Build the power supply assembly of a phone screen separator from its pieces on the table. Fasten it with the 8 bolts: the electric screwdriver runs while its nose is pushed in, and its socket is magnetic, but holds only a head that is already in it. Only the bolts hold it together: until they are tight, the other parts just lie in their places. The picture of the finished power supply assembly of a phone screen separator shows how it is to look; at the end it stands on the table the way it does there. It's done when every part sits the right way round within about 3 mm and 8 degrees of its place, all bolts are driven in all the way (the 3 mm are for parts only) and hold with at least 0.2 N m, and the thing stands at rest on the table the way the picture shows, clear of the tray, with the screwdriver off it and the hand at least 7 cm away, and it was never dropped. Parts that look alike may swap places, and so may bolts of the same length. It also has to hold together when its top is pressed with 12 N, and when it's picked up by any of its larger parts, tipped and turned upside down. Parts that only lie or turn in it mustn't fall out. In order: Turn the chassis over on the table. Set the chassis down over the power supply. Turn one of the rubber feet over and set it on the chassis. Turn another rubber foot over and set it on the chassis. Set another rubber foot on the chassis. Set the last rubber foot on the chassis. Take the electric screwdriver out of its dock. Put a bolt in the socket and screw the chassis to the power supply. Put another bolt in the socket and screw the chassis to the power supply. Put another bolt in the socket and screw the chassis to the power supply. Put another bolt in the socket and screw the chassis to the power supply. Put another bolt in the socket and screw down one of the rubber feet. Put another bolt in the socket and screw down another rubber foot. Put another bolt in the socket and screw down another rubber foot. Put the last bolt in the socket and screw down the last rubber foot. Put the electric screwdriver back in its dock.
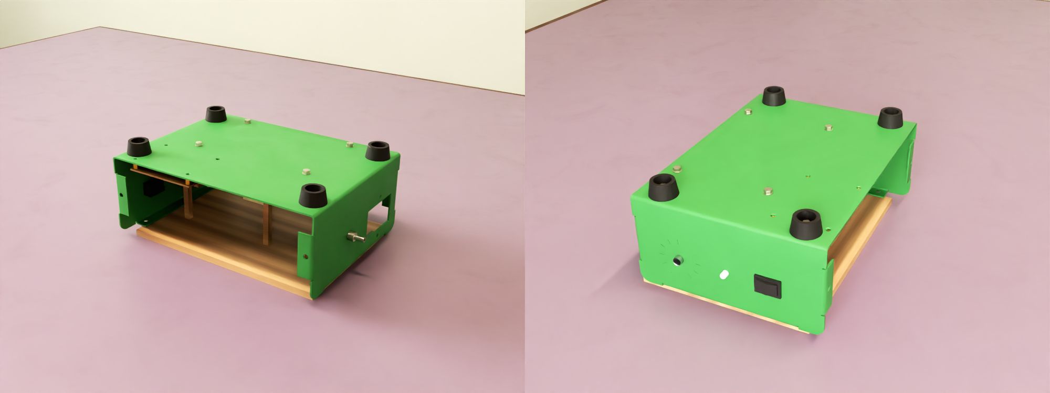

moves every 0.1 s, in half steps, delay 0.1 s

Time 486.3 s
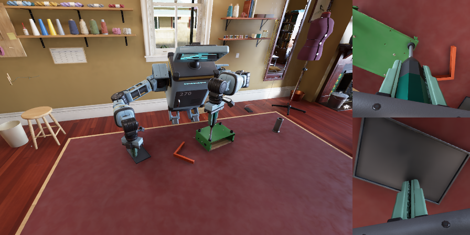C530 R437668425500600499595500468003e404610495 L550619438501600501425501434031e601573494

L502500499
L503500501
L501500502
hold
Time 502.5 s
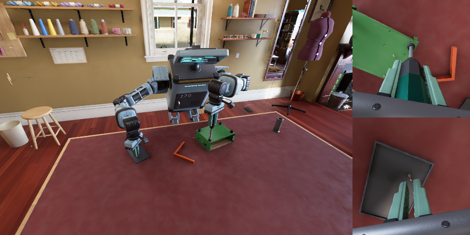C530 R440664422499600501468500405009e408616491 L550620438500600500425500434031e602578494

R500502500 L500506500
R499506498 L500502500
R499512498 L500496500
R500516500 L500490500
R500516500 L500480500
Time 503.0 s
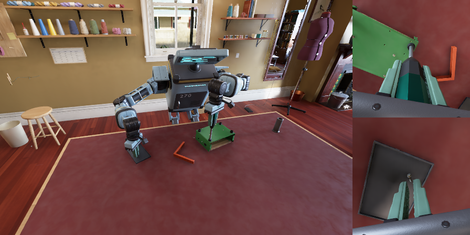C530 R440665422499600501468500405009e408616492 L550620438500600500425500434031e602578494

R498512501 L500462500
R498510501 L500452500
R498508501 L500460500
R500506500 L500470500
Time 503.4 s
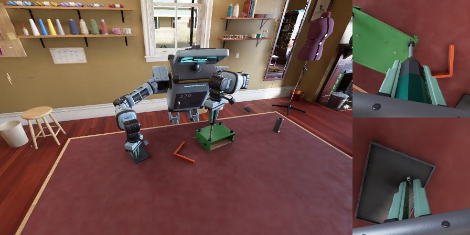C530 R440668422499600501468500405009e408617492 L550613438500600501425500434031e600575494

R500504500 L498484501
hold
hold
R500502500500500500497
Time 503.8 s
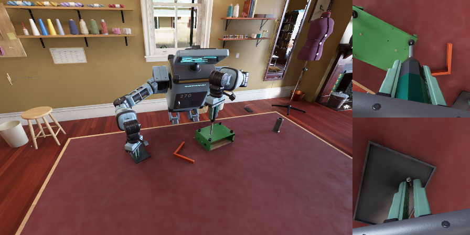C530 R440669422499600500468500405009e408617492 L550609438500600500425500434031e599573494

hold
hold
R500502500501500502497
hold
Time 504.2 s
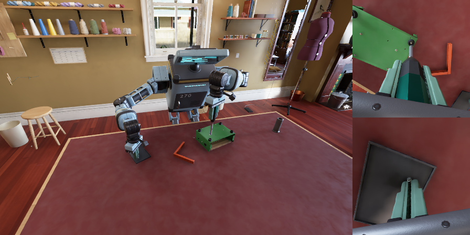C530 R440669422499600500468500405003e408617492 L550609438500600500425500434031e599573494

R500502500500500500500
R500502500500500500507
hold
hold
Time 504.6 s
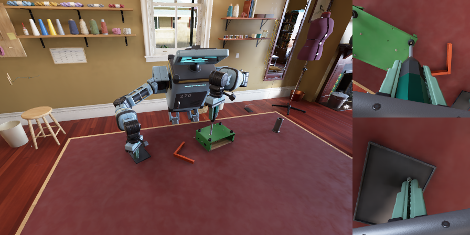C530 R440669422499600501468500405002e408617492 L550609438500600500425500434031e599573494

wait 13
R500498500
R501492502 L496498505
R504480503499500498500 L490496510
R509468504500498496500 L485492518
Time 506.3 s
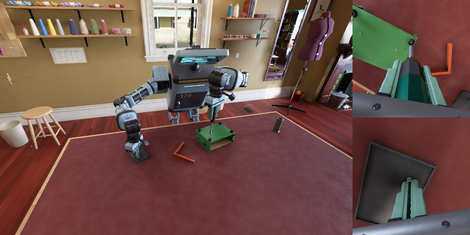C530 R440667422499600501468500405002e408617492 L549609439500600500425500434031e599573494

R523464513500498488500 L479490523
R540464523500496479500 L473492526
R558466534501492468500 L471492530
R575472545499490457500 L469490531
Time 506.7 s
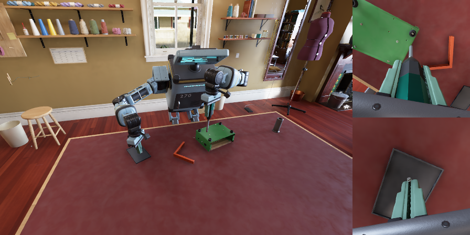C530 R447660426510599500471503404002e406615493 L544608444500600500425500434031e599572495

R590476551498490451500 L469488531
R597478556499488448500 L470490533
R600478557498488446500e475498534 L471490530e492478507
R600476557496490447500 L473492529
